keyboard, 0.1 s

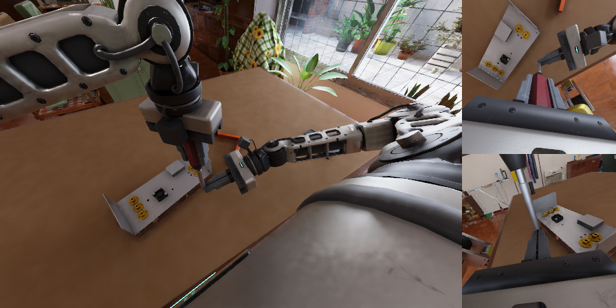R -63 379 202, -90 23 -38, -39 1 92, 1. L -73 243 198, 0 100 0, 96 0 -29, 28. Base. Head -33 50. Camera 472, 0 77 64, 100 0 0

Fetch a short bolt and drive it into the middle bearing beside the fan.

R> x1 L> q2 x28
